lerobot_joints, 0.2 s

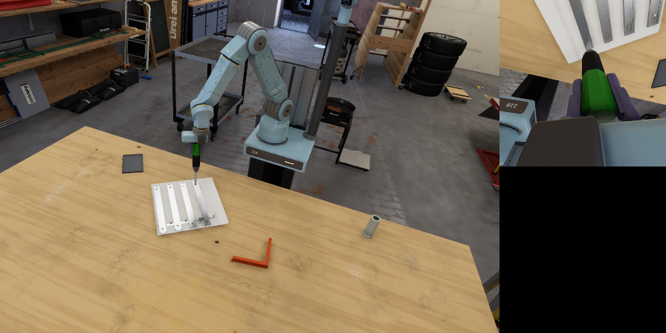R joints 24 31 -11 121 3 33 -83, 423 -226 961, 1 0 -100, 51 -86 1, 33. Torso joints 576. Base. Camera 1406 257 1691, -79 -20 -58, -33 93 12
{"j1.pos": 23.8, "j2.pos": 30.6, "j3.pos": -10.5, "j4.pos": 121.2, "j5.pos": 3.2, "j6.pos": 33.2, "j7.pos": -82.6, "grip.pos": 45, "t1.pos": 575.7, "forward.pos": 0.0, "left.pos": 0.0, "turn_left.pos": 0.0}

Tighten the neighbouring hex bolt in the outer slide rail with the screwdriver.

{"j1.pos": 23.6, "j2.pos": 31.4, "j3.pos": -10.7, "j4.pos": 120.8, "j5.pos": 2.9, "j6.pos": 33.3, "j7.pos": -82.4, "grip.pos": 0, "t1.pos": 575.2, "forward.pos": 0.0, "left.pos": 0.0, "turn_left.pos": 0.0}
